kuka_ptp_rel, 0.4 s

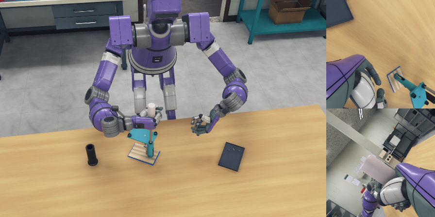R joints 74 28 -23 79 127 -80 22, 507 -62 310, -67 74 3, 74 67 2, 0, tips 35 63 103, 20 36 69, 5 36 69, -9 32 63. L joints 64 38 -25 100 89 -85 102, 495 82 163, -22 -97 -14, -36 -6 93, 2, tips 17 -35 106, 18 -60 107, 7 -44 74, -10 -40 66. Torso joints 379. Base. Camera 1502 -246 1362, -68 13 -72, 17 99 3

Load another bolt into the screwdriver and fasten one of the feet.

R: PTP_REL {A1 1.06, A2 0.01, A3 0.38, A4 0.49, A5 0.31, A6 0.24, A7 1.62}
L: GRIP(1.9)
